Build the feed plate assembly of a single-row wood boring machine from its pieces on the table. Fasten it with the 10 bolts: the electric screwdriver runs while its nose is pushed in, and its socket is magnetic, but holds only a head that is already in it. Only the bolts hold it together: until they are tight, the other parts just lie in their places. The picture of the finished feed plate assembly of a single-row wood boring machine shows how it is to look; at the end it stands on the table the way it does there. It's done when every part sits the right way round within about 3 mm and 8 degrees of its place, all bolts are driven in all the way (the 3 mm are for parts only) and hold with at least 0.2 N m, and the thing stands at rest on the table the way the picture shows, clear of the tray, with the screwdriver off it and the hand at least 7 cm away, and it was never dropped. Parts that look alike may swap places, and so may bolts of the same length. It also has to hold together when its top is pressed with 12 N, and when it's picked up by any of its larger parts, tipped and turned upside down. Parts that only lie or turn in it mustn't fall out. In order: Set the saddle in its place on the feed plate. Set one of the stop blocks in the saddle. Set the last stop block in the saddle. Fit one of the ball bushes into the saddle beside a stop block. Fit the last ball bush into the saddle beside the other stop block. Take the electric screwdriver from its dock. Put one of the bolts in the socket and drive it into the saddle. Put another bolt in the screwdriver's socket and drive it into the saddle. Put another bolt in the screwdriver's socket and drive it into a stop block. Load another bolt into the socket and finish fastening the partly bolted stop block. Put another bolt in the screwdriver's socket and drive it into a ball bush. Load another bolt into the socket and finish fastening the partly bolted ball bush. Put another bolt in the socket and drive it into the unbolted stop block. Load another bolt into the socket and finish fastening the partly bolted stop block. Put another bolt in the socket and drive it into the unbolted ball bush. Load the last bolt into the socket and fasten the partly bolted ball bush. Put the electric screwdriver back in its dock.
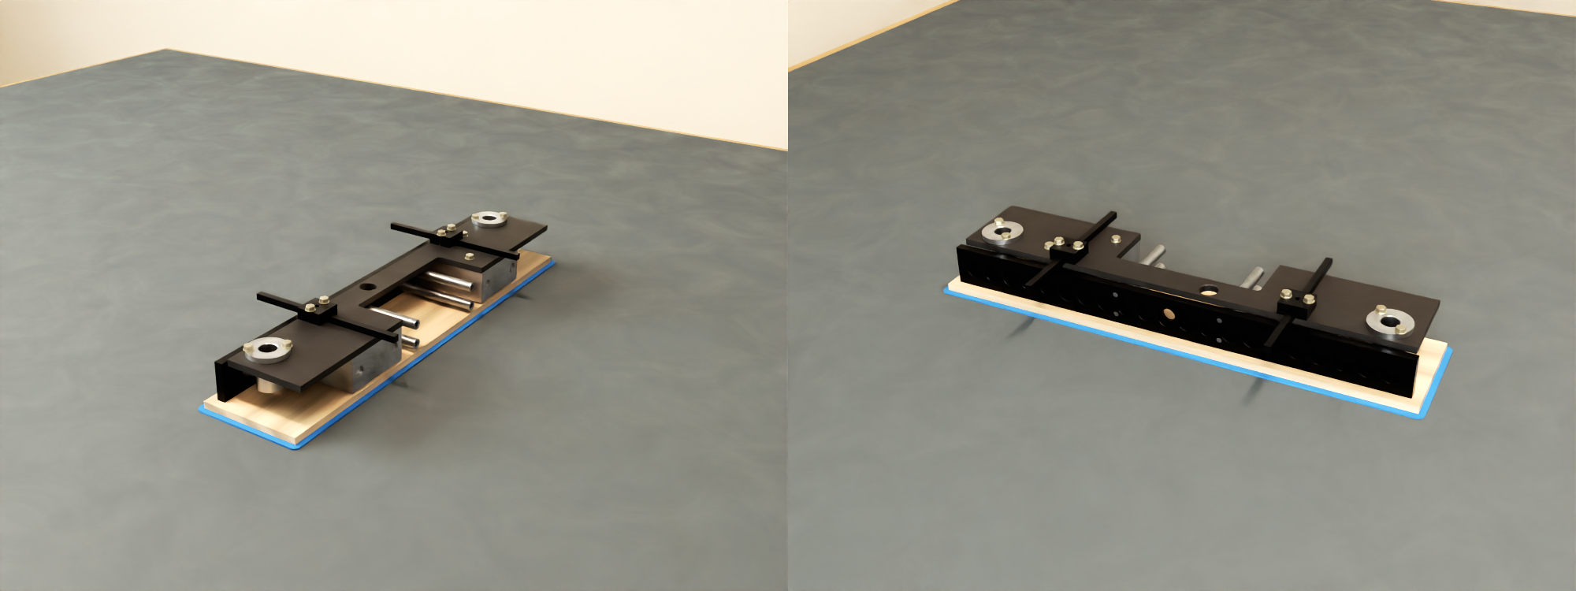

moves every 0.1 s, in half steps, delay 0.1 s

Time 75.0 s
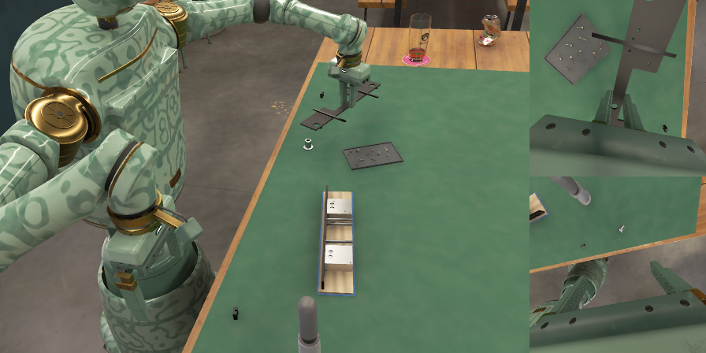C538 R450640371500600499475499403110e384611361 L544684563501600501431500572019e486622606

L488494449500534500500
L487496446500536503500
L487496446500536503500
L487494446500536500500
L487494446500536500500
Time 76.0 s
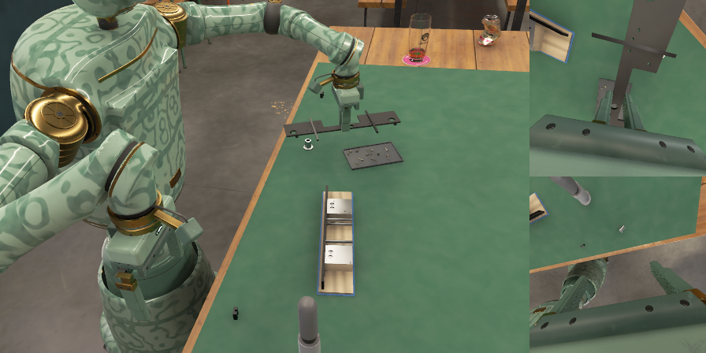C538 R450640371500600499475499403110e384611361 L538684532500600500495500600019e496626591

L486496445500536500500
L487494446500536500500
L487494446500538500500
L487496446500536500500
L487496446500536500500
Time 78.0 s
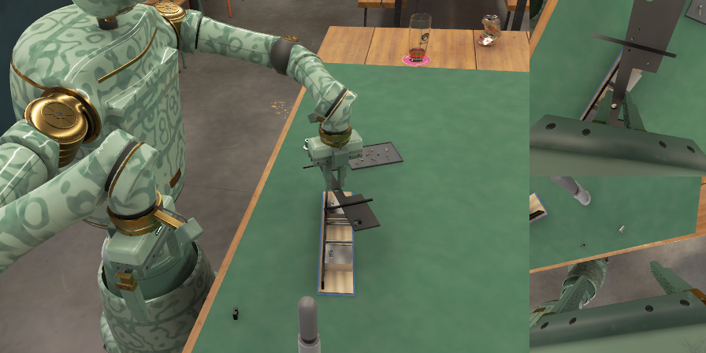C538 R450640371500600499475499403110e384611361 L525683472499600500599501516019e502632540

L490506456498528499500
L491512464498524499500
L491518470500520497500
L493522477501516498500
L494522482500512500500
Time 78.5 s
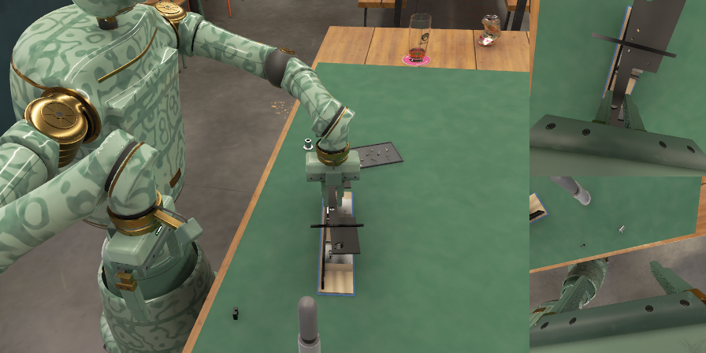C538 R450640371500600499475499403110e384611361 L523688462499600499600501493019e499635530

L496522486498508499500
L498522493
L498522499501502498500
L499518502
L500512500
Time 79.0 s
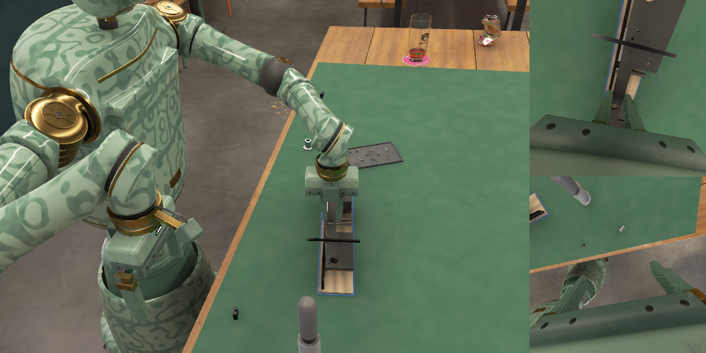C538 R450640371500600500475499403110e384611361 L522695459499600499599501488019e496639527

L500506500
L499502502
hold
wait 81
L500496500
L498502499500502497500
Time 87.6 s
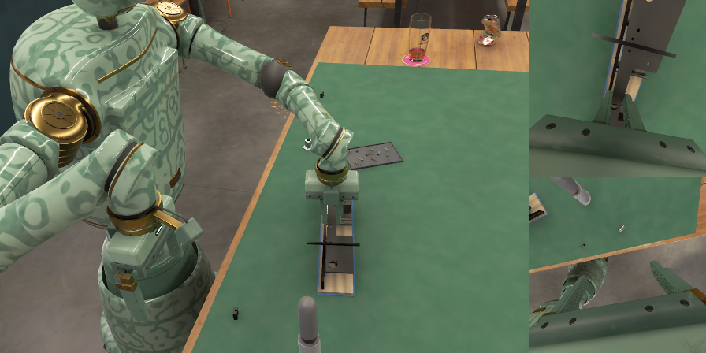C538 R450640371500600500475500403110e384611361 L522697459499600499599500489019e496639527

L498506499
L498506499
L500506500
L499506502
L499506502
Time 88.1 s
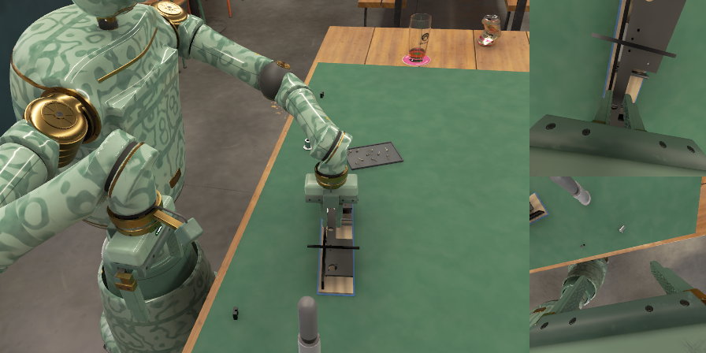C538 R450640371500600500475500403110e384611361 L522700459500600499599500488019e495641527

L500506500
L498504499
L497502500
L499502502
L502500501
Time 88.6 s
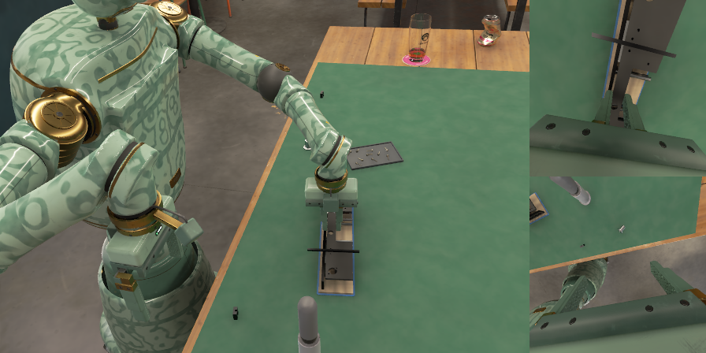C538 R450640371500600500475500403110e384611361 L522702459500600499599500488019e495642527

L500498500
L499496502
hold
L497496500
hold
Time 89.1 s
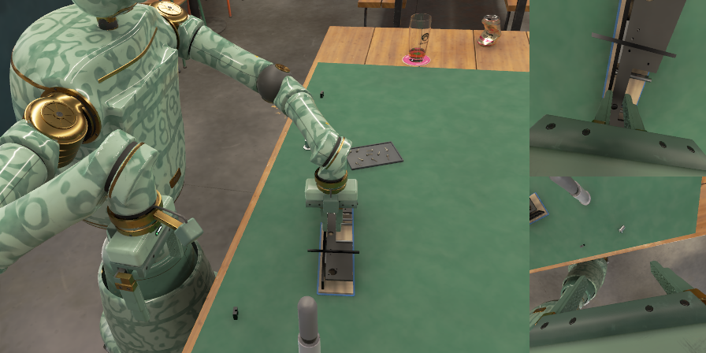C538 R450640371500600500475500403110e384611361 L522703459500600499599499488019e495642527

L498496499
L500496497
L501496498
L502496501
hold
L499498502
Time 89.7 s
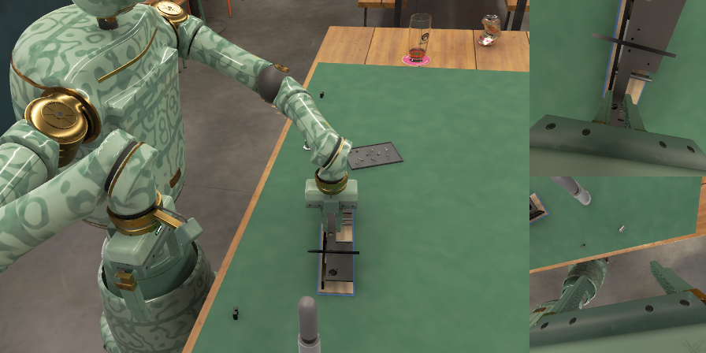C538 R450640371500600500475500403110e384611361 L522703459500600499599500488019e494642526

hold
L500500500
hold
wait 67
L500498500
L499498502498500499515
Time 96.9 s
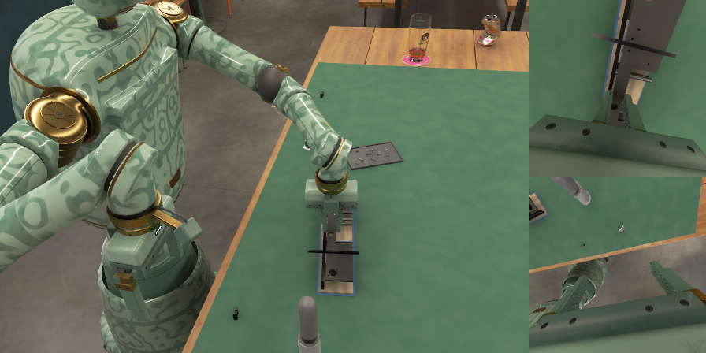C538 R450640371500600500475499403110e384611361 L522703459500600499599500488019e494642526

L499496502498500499511
hold
L500498500
R500500500500500500492
R502506507 L500494500
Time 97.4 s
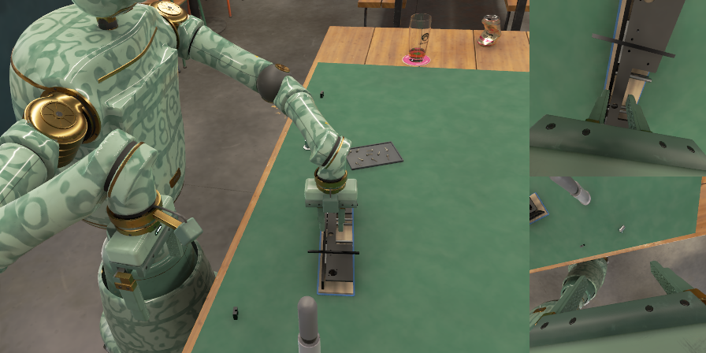C538 R450640371500600500475500403110e384611361 L522703459501600499599499488030e495642527

R506518518500498500487 L498486499
R513536531500496500500 L499472502
R520554545500494500487 L500460503
R524564553500492500500 L497456513
R527568558501490498486 L494458529
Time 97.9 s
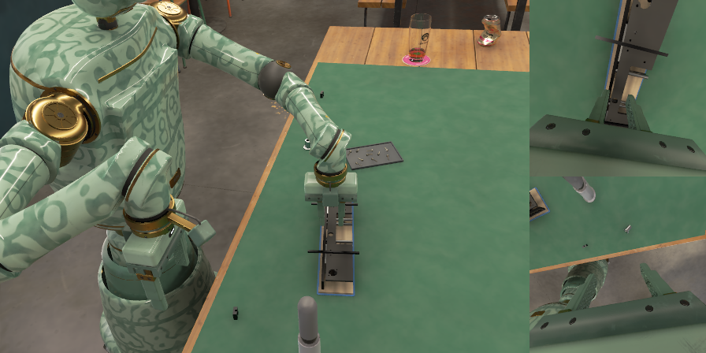C538 R453649379499600499478499402076e389616360 L522696460501600499599499488030e497639529

R529570560501490498500 L492468551
R527570558500492500487 L491476571
R526570560500492500500 L490480585
R526570560501492498487 L489482589
R526570557501492498500e542570524 L488484591
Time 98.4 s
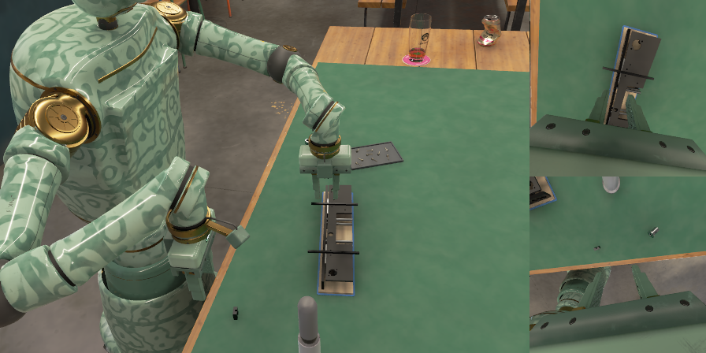C538 R461670395499600500487500401037e401632363 L520688477501600498599498488030e502637551

R527570556498492499500 L489482589
R525568549498494499500 L491482590e494494586
R519562536501494498500 L489484592
R513556519 L488486591
R508552506498498499503 L486484590502500504500
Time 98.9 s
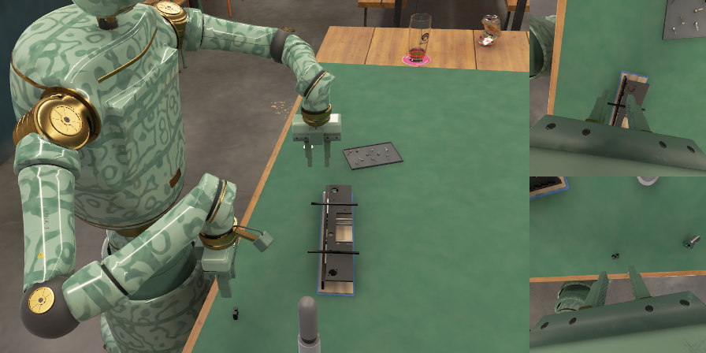C538 R468689408500600500493500400036e409649371 L517683502501600498599498488030e500635575

R507546501498500499500 L488484591
R507542498500500500496e492534519 L488484591
R506534499 L486484590
R503522500 L489486589
R500512500 L489486589
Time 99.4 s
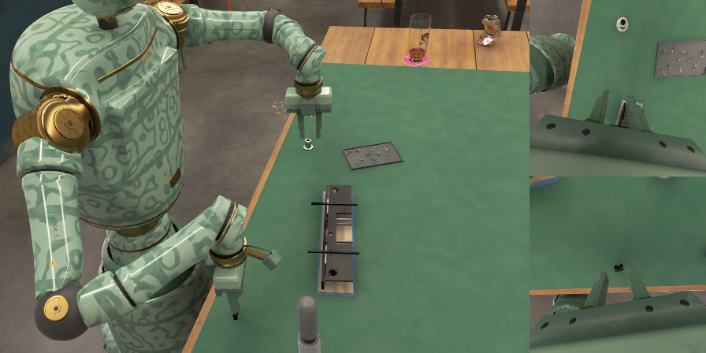C538 R470700408499600500493500400034e408656375 L514679526500600499599500488030e491630598

R500504500 L489484589
L489484586
L489484584
L491486568
L495490545
